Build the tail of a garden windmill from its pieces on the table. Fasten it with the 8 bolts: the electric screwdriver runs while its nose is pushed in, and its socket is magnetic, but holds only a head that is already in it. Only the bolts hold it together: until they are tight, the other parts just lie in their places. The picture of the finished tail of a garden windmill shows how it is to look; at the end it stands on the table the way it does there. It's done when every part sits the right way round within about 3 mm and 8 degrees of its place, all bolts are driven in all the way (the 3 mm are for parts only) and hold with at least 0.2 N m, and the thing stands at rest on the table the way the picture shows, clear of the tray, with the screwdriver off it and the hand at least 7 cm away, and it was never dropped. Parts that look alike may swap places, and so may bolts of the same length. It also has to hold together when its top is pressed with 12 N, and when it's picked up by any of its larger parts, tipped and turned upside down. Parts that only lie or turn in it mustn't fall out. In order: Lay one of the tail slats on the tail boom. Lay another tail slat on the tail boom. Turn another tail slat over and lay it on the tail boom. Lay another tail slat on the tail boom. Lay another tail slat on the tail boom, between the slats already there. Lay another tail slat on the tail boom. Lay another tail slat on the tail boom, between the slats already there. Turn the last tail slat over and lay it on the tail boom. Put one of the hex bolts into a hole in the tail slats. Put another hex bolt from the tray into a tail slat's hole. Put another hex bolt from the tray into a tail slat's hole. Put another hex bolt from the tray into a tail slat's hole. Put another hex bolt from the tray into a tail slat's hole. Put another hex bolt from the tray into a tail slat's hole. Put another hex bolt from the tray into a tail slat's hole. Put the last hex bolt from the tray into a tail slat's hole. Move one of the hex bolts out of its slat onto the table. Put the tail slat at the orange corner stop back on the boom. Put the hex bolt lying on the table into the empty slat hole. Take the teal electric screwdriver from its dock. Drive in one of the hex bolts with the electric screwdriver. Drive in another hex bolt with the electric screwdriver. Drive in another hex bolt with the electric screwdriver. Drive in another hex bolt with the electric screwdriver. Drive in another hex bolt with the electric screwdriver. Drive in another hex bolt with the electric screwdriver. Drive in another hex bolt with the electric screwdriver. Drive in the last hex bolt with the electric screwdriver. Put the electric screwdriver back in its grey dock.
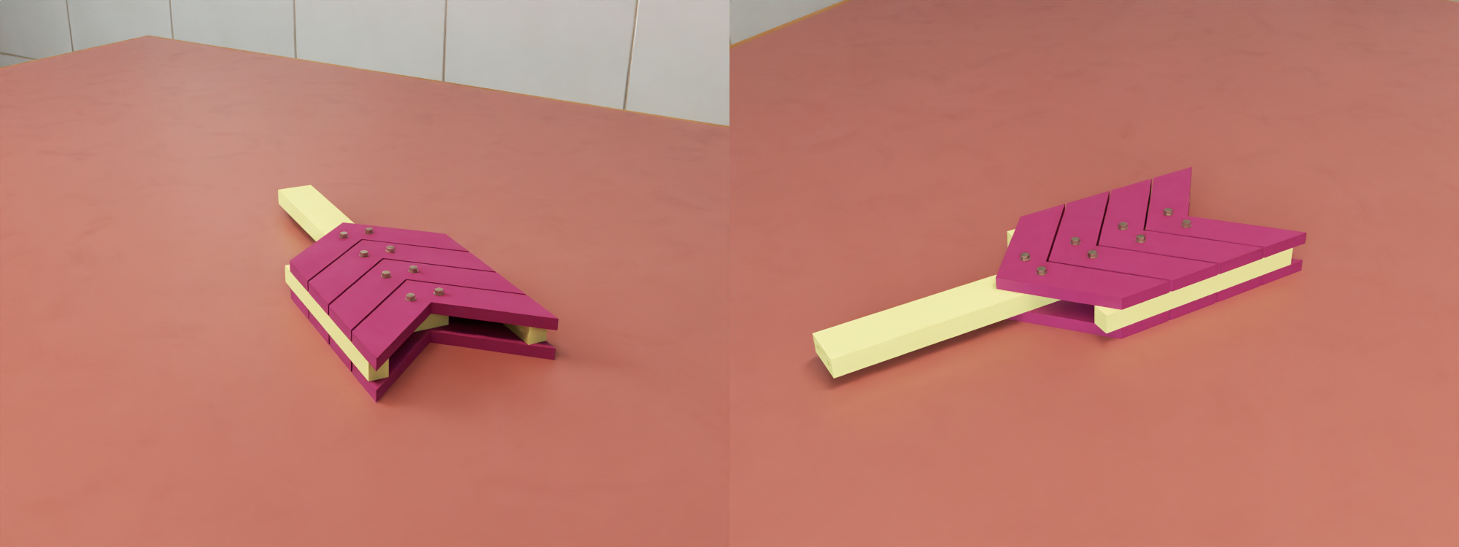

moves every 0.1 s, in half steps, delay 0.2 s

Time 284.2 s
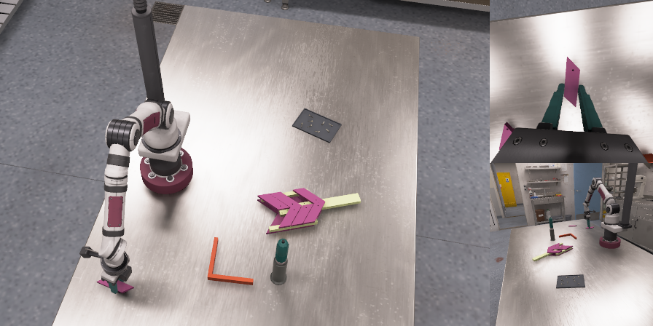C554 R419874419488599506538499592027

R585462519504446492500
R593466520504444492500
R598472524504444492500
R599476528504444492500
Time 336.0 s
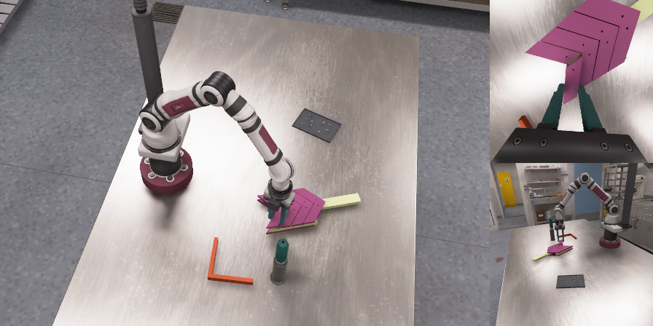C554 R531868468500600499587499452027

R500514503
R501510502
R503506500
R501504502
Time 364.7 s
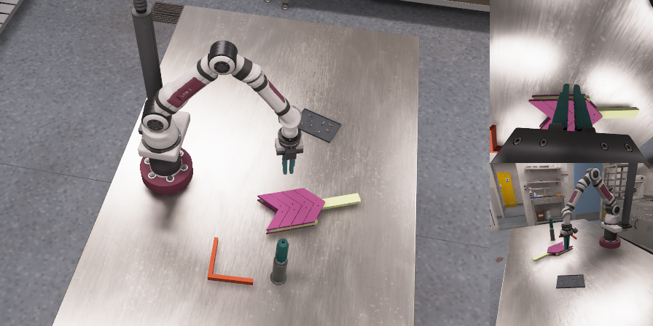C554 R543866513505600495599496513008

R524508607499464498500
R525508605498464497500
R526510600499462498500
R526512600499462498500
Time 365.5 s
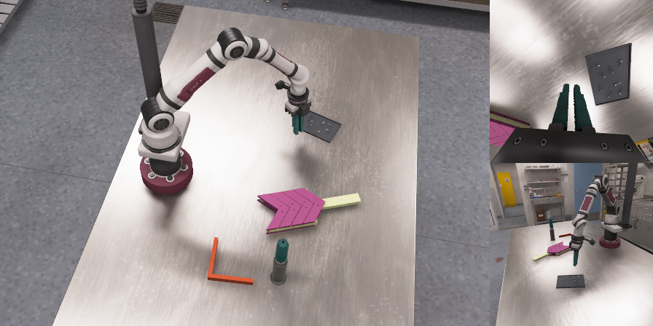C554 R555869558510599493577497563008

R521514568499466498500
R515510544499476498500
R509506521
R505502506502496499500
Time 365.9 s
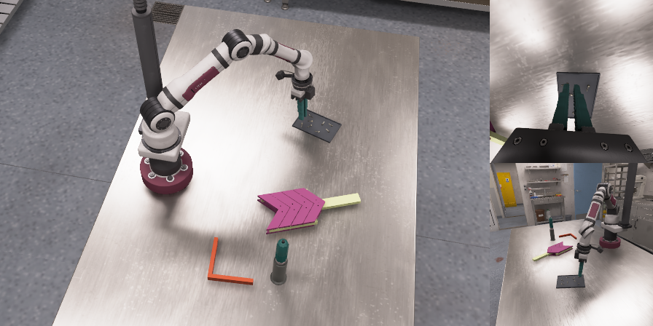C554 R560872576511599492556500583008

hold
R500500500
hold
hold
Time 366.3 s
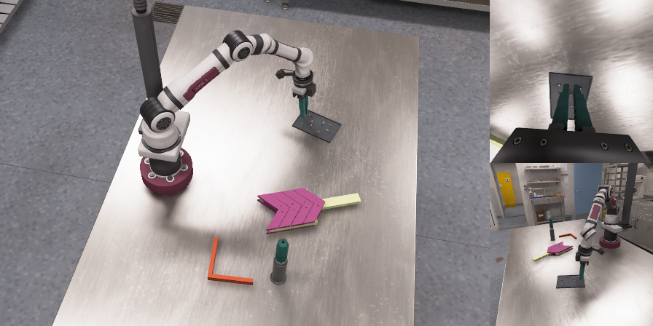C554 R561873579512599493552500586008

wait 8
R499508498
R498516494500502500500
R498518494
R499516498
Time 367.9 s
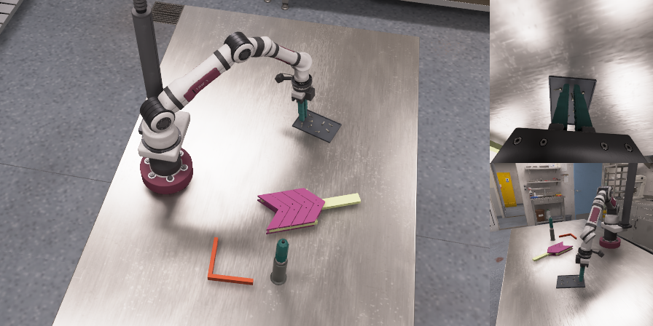C554 R561877578512599493552500585008

R498502501
R497502502
R495500504
R495500504
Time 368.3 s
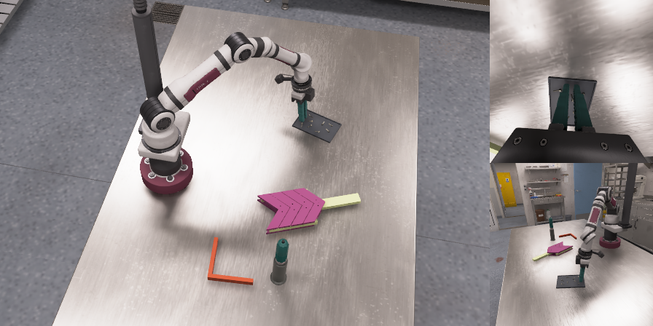C554 R560878578512599493552500585008

R491502505
R486500508
R484500512
R481500515
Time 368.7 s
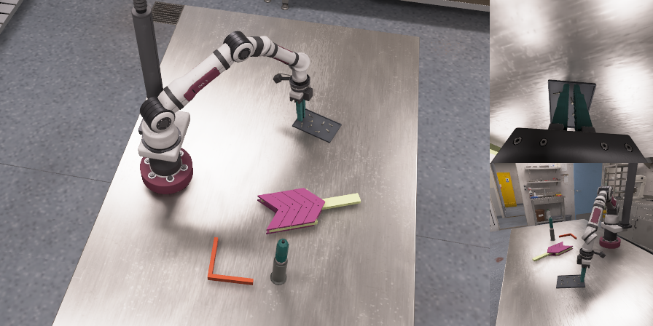C554 R559878580513599493552500585008

R475500517
R471500518
R467502519
R468500518
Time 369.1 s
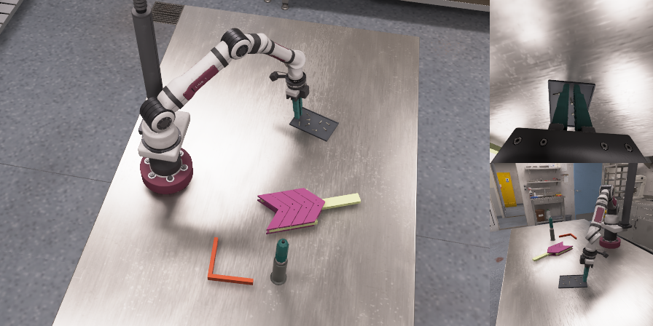C554 R556878582513599493552499585008

R469498519
R472498520
R470502517
R474502513
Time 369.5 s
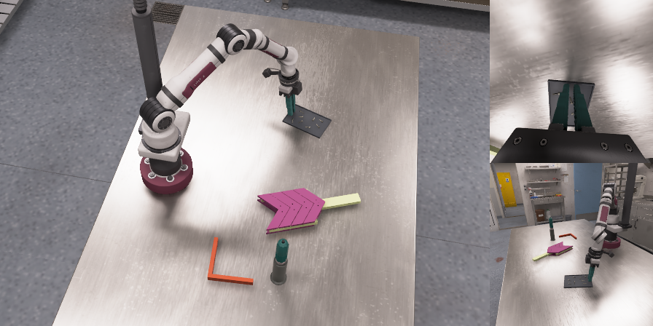C554 R550877586513599493552499585008

R480502511
R486500508
R494500505
hold
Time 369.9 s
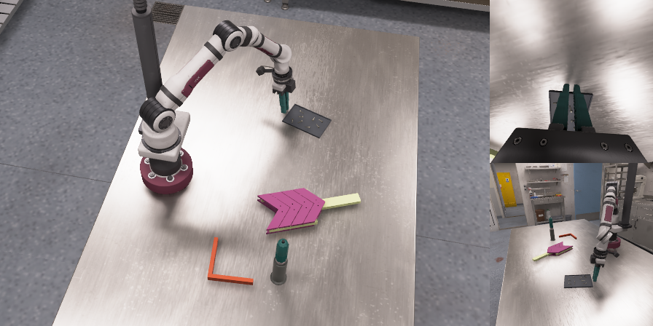C554 R545878588513599493552499585008

hold
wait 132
R500498500
R500492500
R502486499500498500507
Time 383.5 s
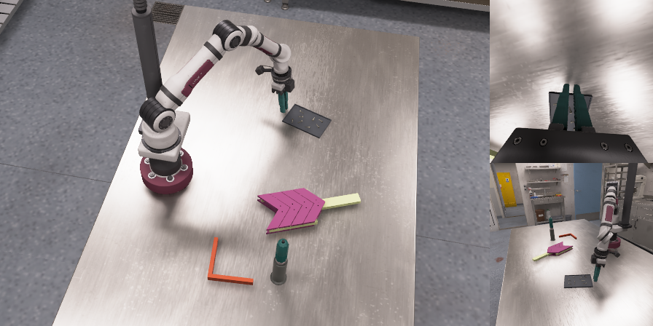C554 R544878589512599493552500585008

R505482496500490500500
R508478494501480502500
R514480492501468502500
R520484489501458502500
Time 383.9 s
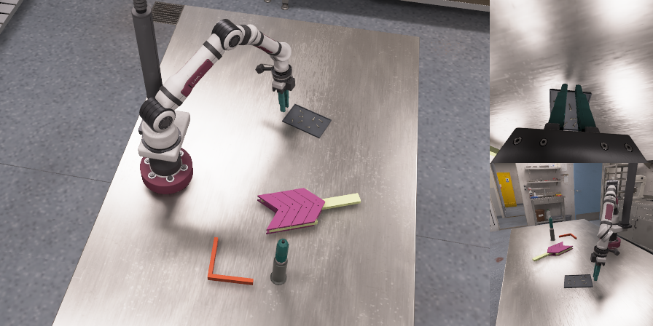C554 R545875588513599493549499587015

R525486490501452502500
R528488488501450502500
R532490485503448500500
R534492485502446499500
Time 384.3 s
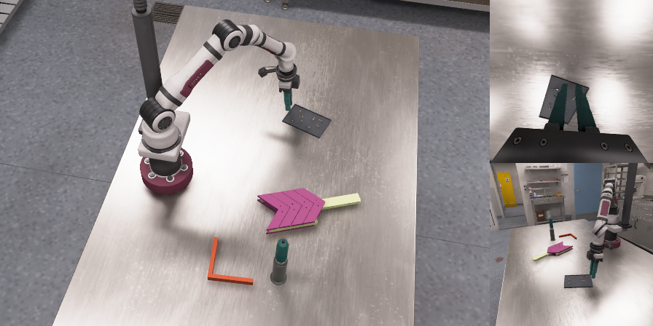C554 R549871587512599498522499598015

R534496485500448497500
R534500485502448496500
R533502484502448496500
R533504484502448496500
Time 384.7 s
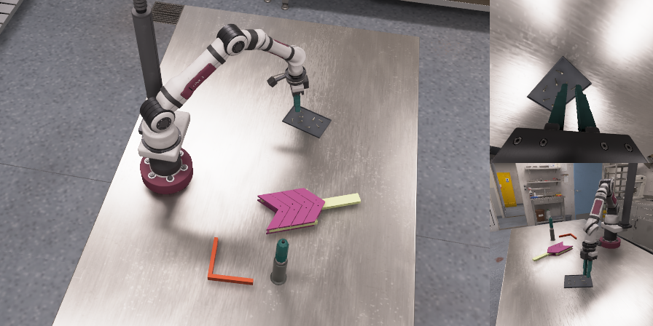C554 R556870584512599505483498598015

R532508485502448496500
R530508486502448493500
R526510487502450493500
R522510490502452493500
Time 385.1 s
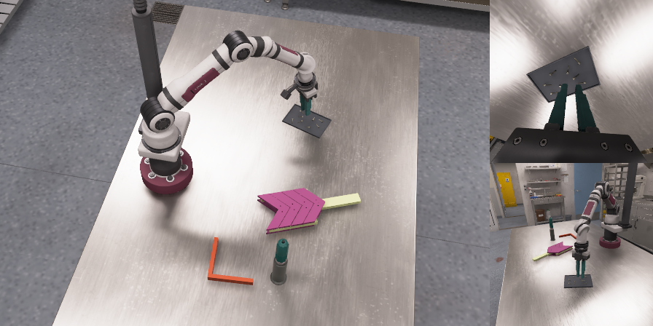C554 R563871580511599511446497584015

R517510492502462493500
R512508493501472494500
R507504497500484497500
hold
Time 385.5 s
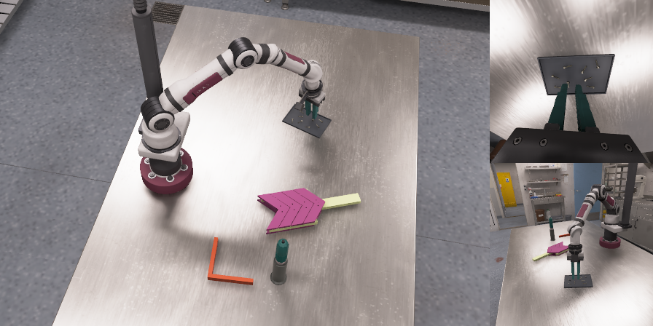C554 R568873578511598517419499559015

hold
hold
hold
hold
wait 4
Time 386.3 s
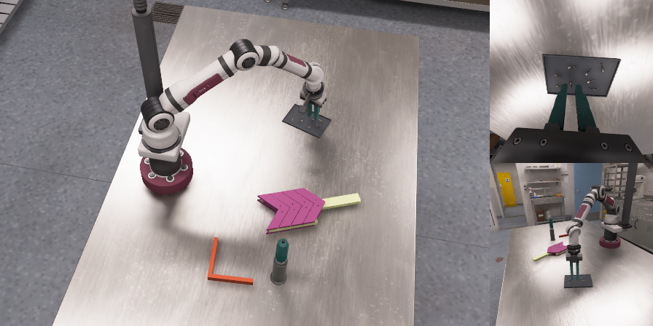C554 R568873577511598518417499555015

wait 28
R500500500500500500497
hold
R502506499500498500500
R500518497500494500500
R500522497500492500500
R502518499500494500500
R502514499
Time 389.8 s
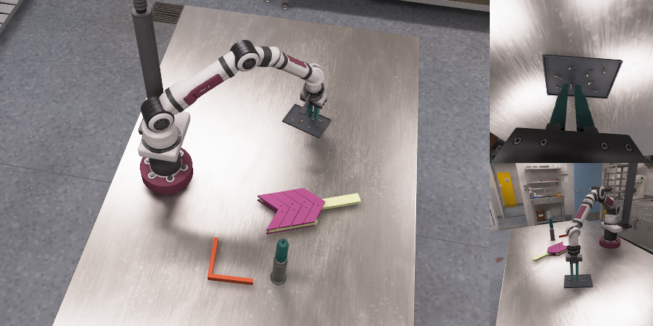C554 R568875577510598518416499554012

R500508500
R500504500
hold
hold
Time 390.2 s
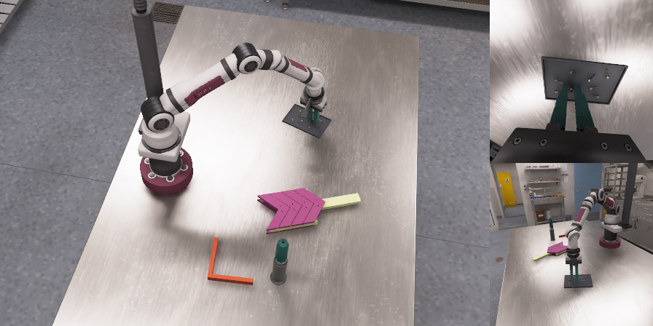C554 R569878577510598518414499551012

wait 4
R498502501500500500488
hold
R500502500
hold
hold
hold
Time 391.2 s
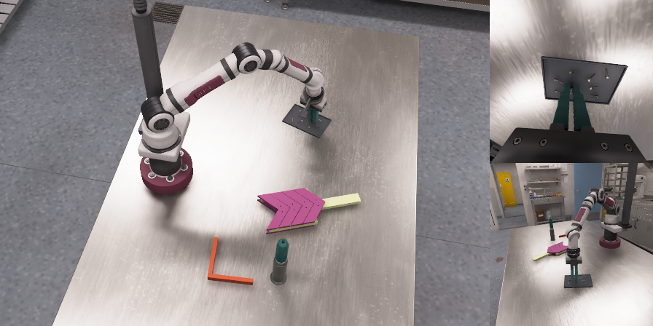C554 R568878577510598518414499551006

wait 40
R500500500
R500492497499498498500
R501482489493496498500
R502474470485492497500
R501472450475488494500
R499474429465482492500
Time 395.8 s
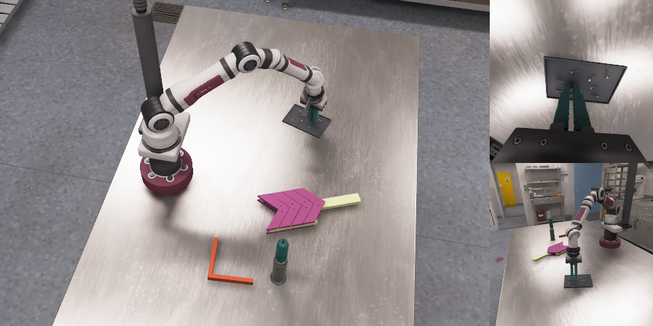C554 R569876576511598516413501550006

R496478411455480492500
R494478397452478495500
R497478390451478496500
R494478390451478496500
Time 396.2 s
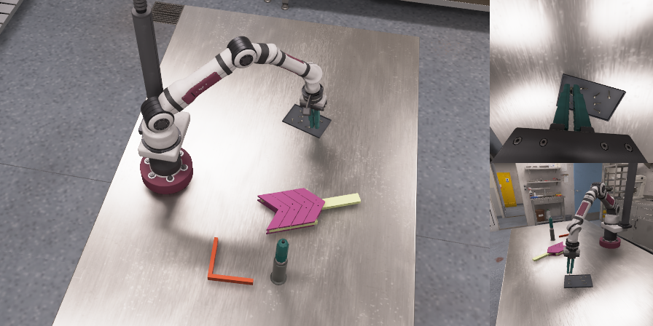C554 R568871561515599495409516537006

R489480391450480499500
R493482388452482500500
R494486387452482500500
R495488391451482503500
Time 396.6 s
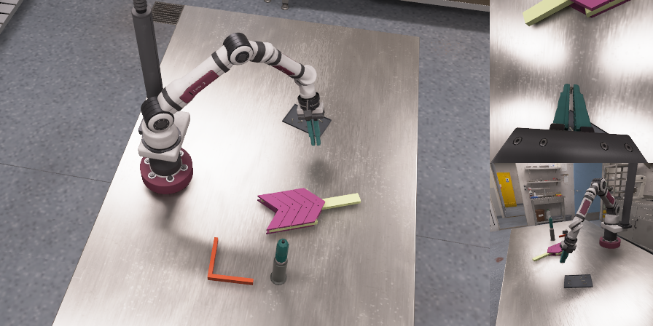C554 R566866535522590462405528511006

R493490395451482506500
R495492394449484507500
R495496394448486508500
R493498398448488508500
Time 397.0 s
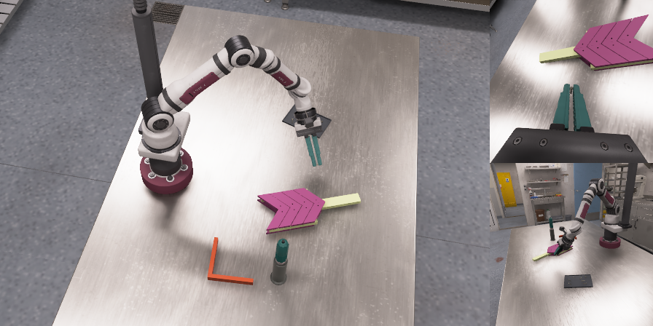C554 R565864515526575440404526491006

R493498405448488508500
R494504423453490509500
R495510443462492507500
R497510464475496504500
